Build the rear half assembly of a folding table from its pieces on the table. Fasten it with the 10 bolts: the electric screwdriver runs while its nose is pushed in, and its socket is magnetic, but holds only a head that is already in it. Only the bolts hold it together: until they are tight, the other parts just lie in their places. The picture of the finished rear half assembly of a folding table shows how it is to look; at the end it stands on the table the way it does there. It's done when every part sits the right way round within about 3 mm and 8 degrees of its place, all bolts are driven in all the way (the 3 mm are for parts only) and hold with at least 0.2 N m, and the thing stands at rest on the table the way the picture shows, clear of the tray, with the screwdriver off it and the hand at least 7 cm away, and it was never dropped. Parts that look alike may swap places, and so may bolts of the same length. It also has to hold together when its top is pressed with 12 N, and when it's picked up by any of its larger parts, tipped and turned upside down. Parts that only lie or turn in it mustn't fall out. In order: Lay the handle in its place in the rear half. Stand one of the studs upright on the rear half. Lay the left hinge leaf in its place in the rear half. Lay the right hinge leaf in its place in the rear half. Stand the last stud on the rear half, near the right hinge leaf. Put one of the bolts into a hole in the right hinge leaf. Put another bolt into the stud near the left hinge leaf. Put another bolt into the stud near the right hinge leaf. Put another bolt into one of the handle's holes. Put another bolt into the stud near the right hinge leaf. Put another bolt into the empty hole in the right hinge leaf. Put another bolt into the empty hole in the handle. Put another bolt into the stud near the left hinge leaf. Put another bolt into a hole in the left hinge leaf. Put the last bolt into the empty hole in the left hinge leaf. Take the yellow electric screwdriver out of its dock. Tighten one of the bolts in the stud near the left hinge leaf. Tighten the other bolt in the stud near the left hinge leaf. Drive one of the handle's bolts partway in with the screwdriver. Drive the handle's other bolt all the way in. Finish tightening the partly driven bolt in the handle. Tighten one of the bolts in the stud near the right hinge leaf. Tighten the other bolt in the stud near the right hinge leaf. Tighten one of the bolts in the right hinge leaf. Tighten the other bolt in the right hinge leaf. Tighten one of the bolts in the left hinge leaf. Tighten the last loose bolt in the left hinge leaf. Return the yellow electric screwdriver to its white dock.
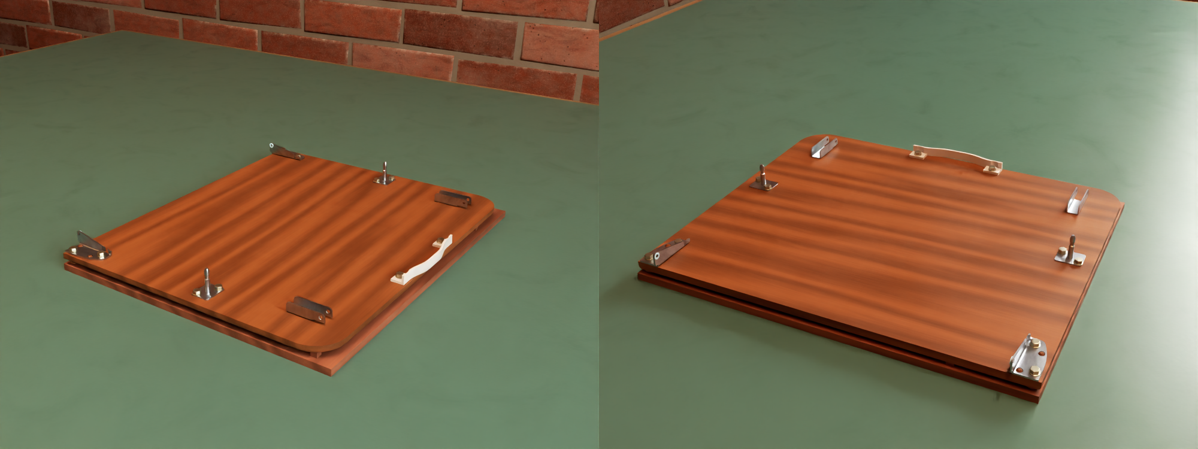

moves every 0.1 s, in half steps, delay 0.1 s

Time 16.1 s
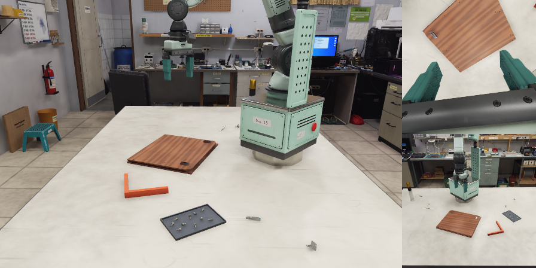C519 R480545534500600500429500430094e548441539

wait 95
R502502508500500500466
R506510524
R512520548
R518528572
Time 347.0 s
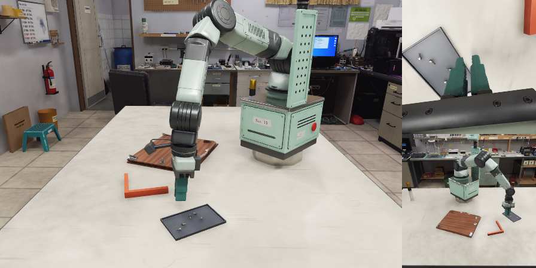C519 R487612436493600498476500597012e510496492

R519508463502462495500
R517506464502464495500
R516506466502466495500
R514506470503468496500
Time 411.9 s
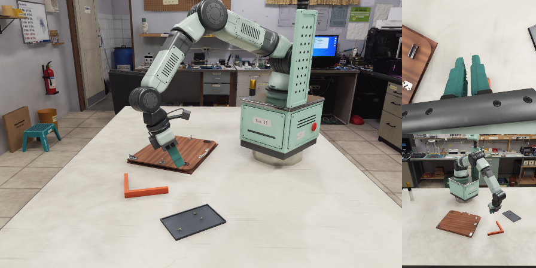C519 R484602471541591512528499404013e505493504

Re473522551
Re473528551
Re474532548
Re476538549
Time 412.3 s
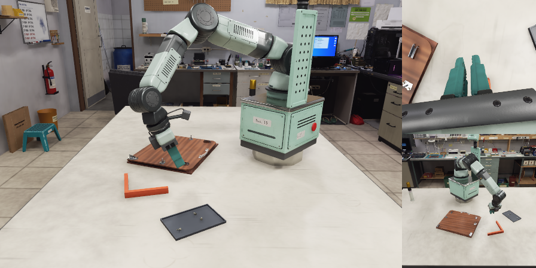C519 R484602471541591512528500404013e499497515

R500500500500498500500e477542546
Re479546545
Re482550543
Re484556542
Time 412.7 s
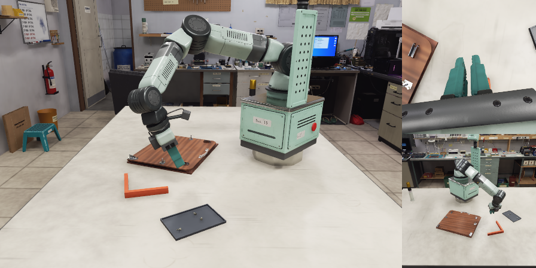C519 R484602471540591512529500404013e494506525

Re487558539
Re493540524
hold
hold
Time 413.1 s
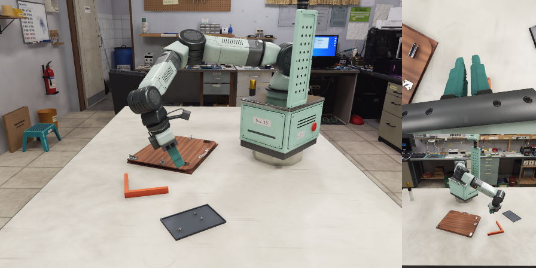C519 R484602471540591512529500404013e491517533

hold
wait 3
R501500486498502505500
R503500467498506513500
R504502444495506521500
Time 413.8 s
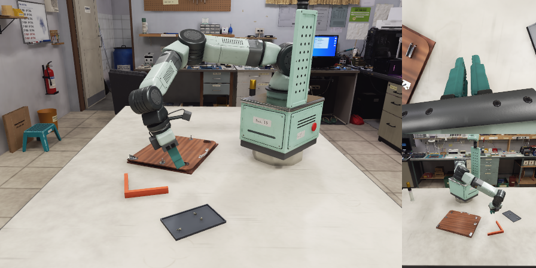C519 R485603469538592511528500404013e491517533

R503502426492508527500
R505504416491510530500e510480451
R504506410491512534500
R506508409492510536500
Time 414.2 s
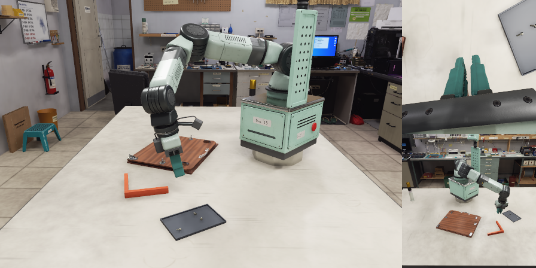C519 R485603453519598504522500402013e493512524

R504508410494510535500e524484426
R503510412493512533500
R505510407494512535500
R504510414496510534500
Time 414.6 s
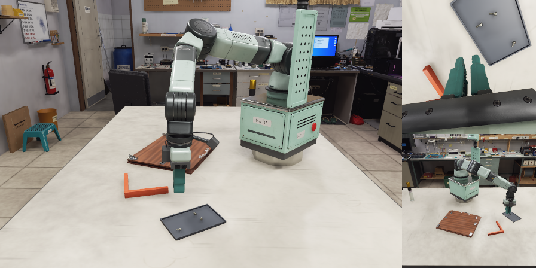C519 R486605433493600499513500401013e498509508

R504512423496508531500
R504512435496508527500
R502510449498506522500
R501508463499504514500
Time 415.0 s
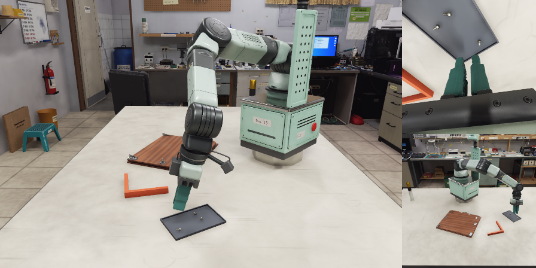C519 R487608418472596498507500400013e507509490

R502506474498502510500e515514476
R499504489499502507500
hold
R500500500500500500500
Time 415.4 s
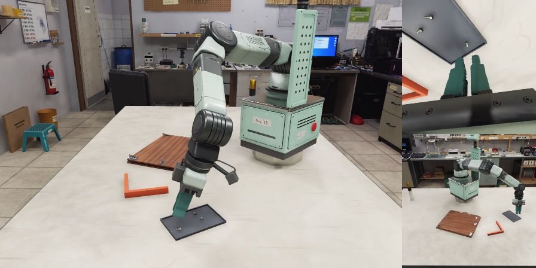C519 R487609413466594498505500400013e511512484

hold
hold
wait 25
R500502500499500503500
R500506500500500509500
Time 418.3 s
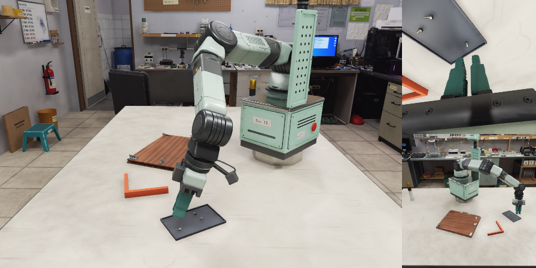C519 R487609413466594498505500400013e511512484

R500510500500502518500
R500512500499502528500
R500514500498502535500
R498514501499502537500
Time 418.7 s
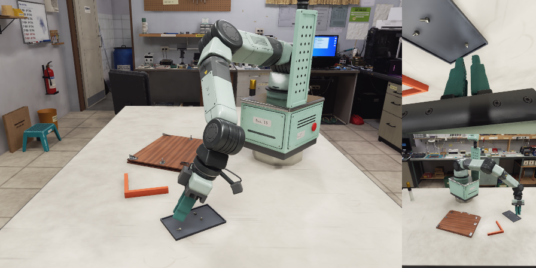C519 R487611413451587498504500400013e514511480

R498514501498502535500
R500512500498502535500
R500510500499502532500
R500510500499502528500
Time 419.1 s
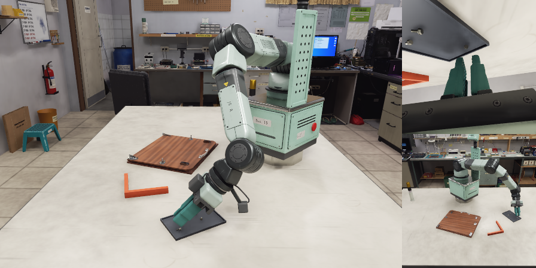C519 R487614413430571498503500400013e522513472

R500508500500502521500
R501510502501500515500
R501514502501500511500
R500516500
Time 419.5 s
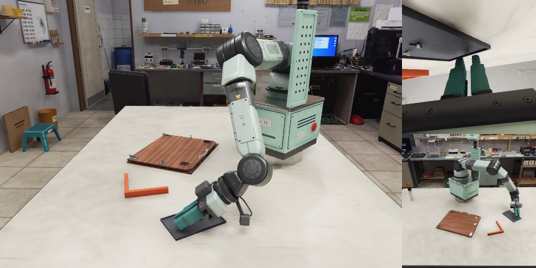C519 R487616413420561499502501400013e527518467

R500512500
R500506500
hold
hold
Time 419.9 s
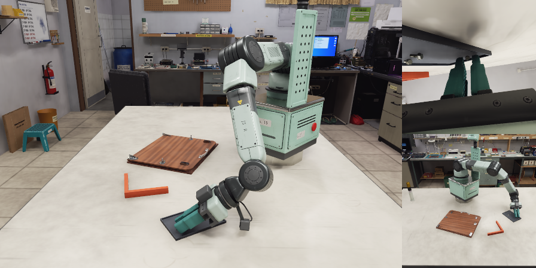C519 R486618413420560499502501400013e528521466

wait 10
R500500500500500500497
hold
hold
R500500500498500501497
hold
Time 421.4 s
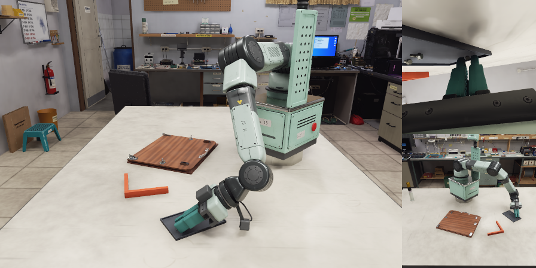C519 R486618413420560499502500400007e528520466

R500500500500500500500
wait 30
R500492500501500497500
R500478500501500493500
R498470501500500487500
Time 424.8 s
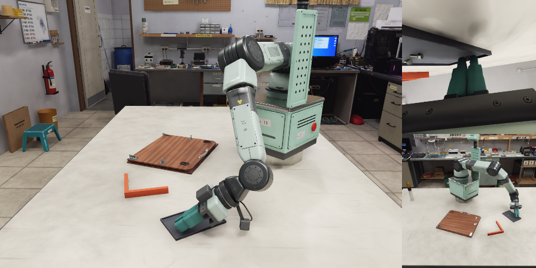C519 R487618413420560499502500400006e528520466

R498476501500500475500
R498482501500502466500e460470540
R496484502501502463500
R498484508501502463500
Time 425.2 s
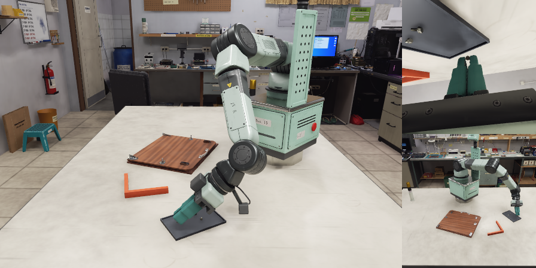C519 R486612413431573499501500400006e522512472

R498480517501504463500
R498480535500510466500
R495482559499516469500
R493484581498522474500
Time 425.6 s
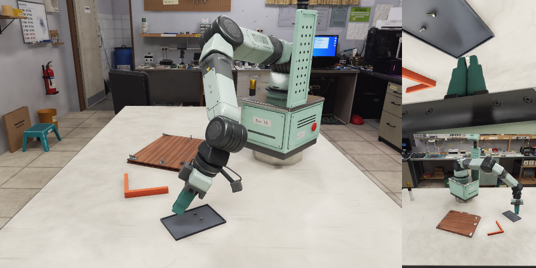C519 R486608418453588502497501400006e513507482

R493488597497528481500
R496490602497530486500e464466576
R496492607497530486500
R496492607497530486500
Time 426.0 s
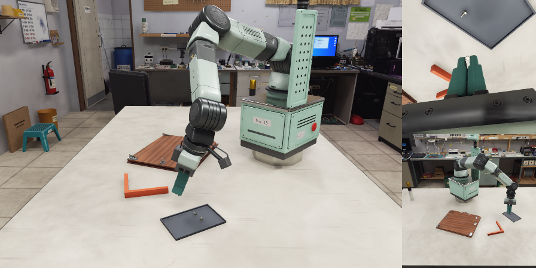C519 R485605437468594507479499402006e505500498

R497492608497532486500
R498494607497534486500
R499496609495534487500e485474590
R500496606493532488500
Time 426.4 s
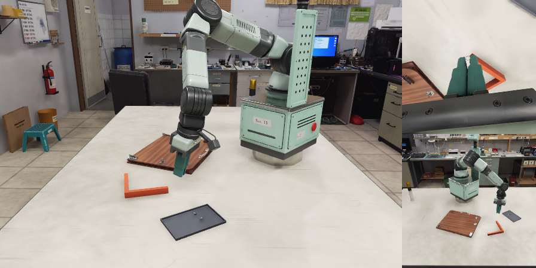C519 R484604460480597510456500410006e501492515

R500496606493534488508
R500498606492534486500
R503500603491532487500e503484598
R504500600490534490500
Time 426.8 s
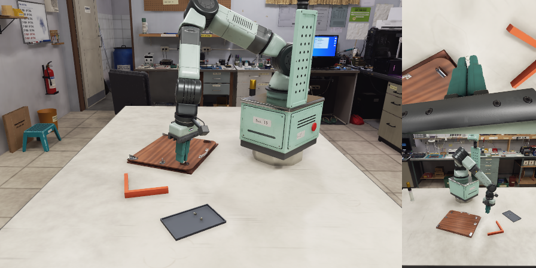C519 R485603483491599508435500424006e500486535

R503500596491534491500
R504502600490534490500
R503504596488534490500e523496599
R503504596487534493500
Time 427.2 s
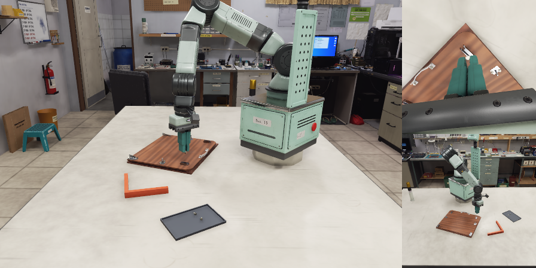C519 R486603505499600501418500442006e503483556

R506506592487532493500
R509506593487534493500
R507504589488534495500e545504592
R507506589486534496500
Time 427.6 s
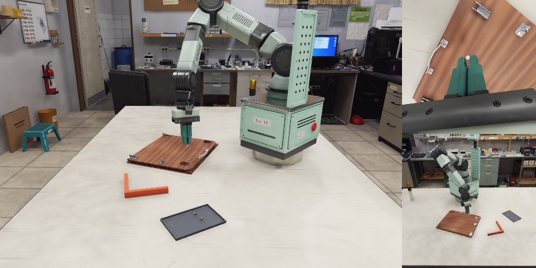C519 R487604523503600492407500462006e510482576

R507508589485534497500
R506508588486534499500
R507508585487534498500
R508510582487532500500e567524578
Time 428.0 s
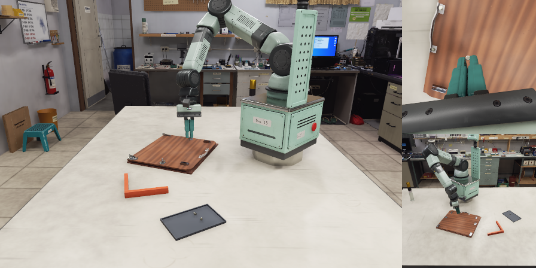C519 R489606545502598479400500491006e522485595

R509512584487534500500
R507510578487532500500
R508510575488530502500
R507510564490526503500
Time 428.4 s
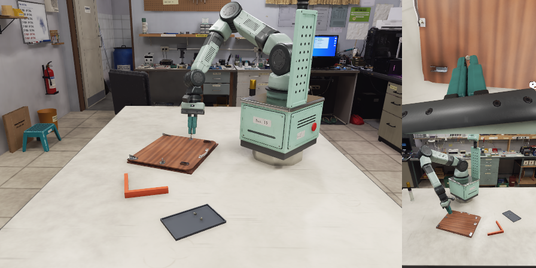C519 R491608562495595469401500516006e537490611

R504510554492522502500e556526541
R503506539494518501500
R502504526496512502500
R503502514498506501500
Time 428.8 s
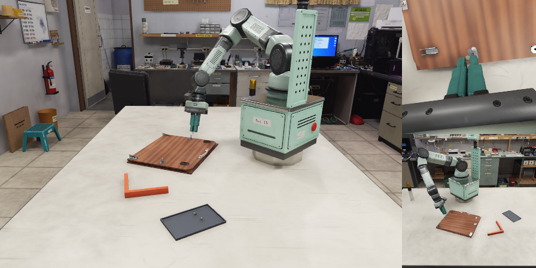C519 R492610574488593464405500532006e549496620

hold
hold
R500500500
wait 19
R500504500
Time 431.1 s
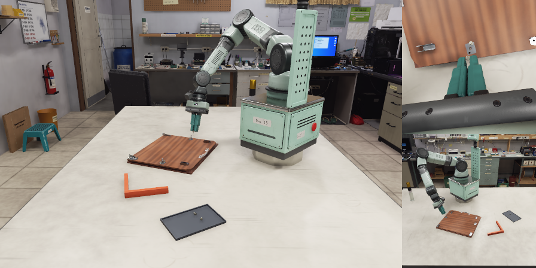C519 R493610576487592464406500535006e551496621

R497514495
R495524491
R496524493
R498518496
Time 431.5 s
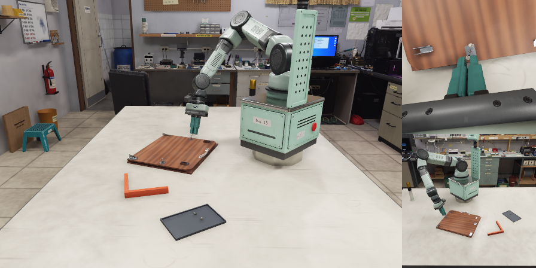C519 R492614575487592464406500535006e549498621

R500512500
R500506500
R500504500
R500504500
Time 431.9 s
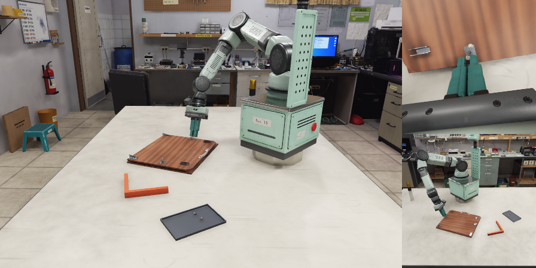C519 R492616575487592464406500535006e547500620

hold
R500504500
hold
hold
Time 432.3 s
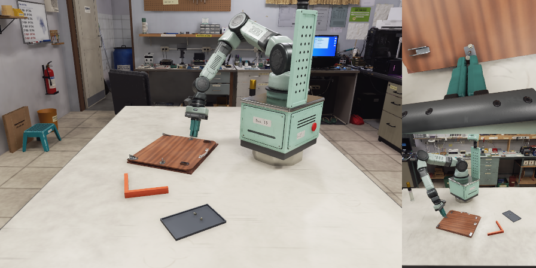C519 R492616575487592464406500535006e547500621

hold
hold
hold
hold
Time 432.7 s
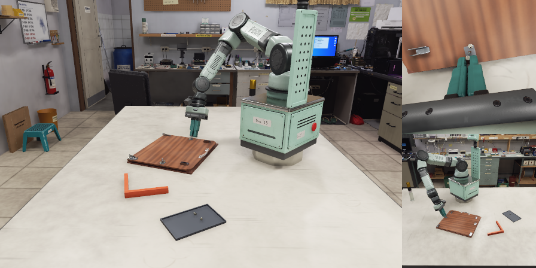C519 R492616575487592464406500535006e547500621

Re446452454
hold
hold
R501500502
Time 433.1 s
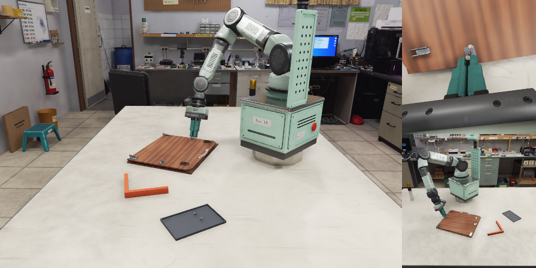C519 R492616574487592463406500535006e541494615

R501496502
hold
R499498498
R499502498
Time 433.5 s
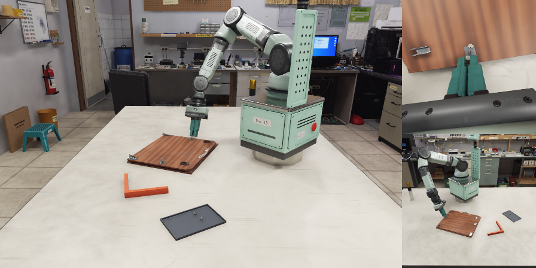C519 R492616575487592464406500535006e540493615

hold
R500504500
R500504500
hold
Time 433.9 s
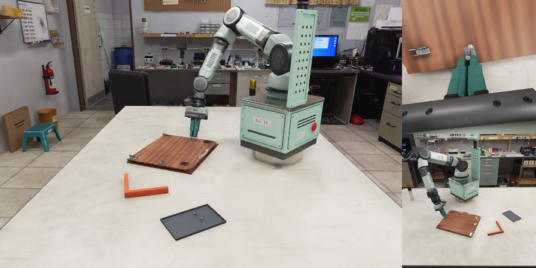C519 R492616574487592464406500535006e540494615

hold
R500504500
hold
hold
